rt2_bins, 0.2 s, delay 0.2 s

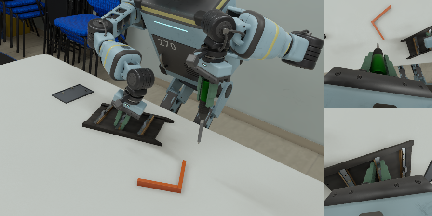R 506 59 789, 12 -31 -94, 35 -87 34, 16. L 501 385 1022, 2 0 -100, -33 -94 0, 31. Base. Camera 1242 784 1461, -70 -51 -50, -63 77 8

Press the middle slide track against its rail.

0 128 128 128 128 128 128 240 128 128 128 128 128 128 255 128 128 128
